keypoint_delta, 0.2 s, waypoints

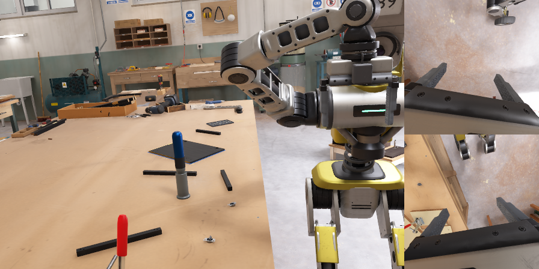R 297 183 703, 0 100 0, 98 0 -20, 110. L 793 399 675, 0 100 0, 46 0 89, 110. Base. Camera 521, -2 26 97, 100 8 0

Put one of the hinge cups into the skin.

R500500501500499500500499500 L499500501500500500500499500 B524500500
